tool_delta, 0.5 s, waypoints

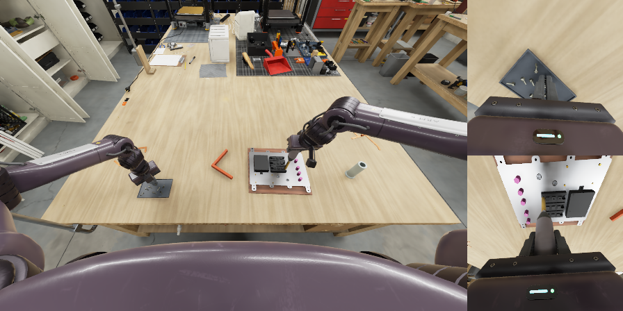R 260 533 401, 0 93 37, -100 0 0, 36. L -390 704 329, 0 100 0, 76 0 66, 3. Base. Head 0 55. Camera 719, 0 82 57, 100 0 0

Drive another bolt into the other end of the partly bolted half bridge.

R503497498500500500464 L500500500500500500497 B500500500
